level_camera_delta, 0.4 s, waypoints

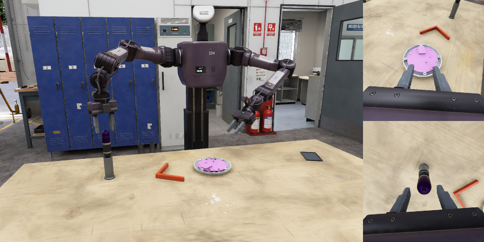R -335 285 1037, 1 100 -2, 75 0 66, 56. L 250 349 1202, -66 58 -48, -59 0 81, 40. Base. Camera 1273, 0 24 97, 100 2 0

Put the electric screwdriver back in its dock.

R501468500500500500500 L500500500 B500500500
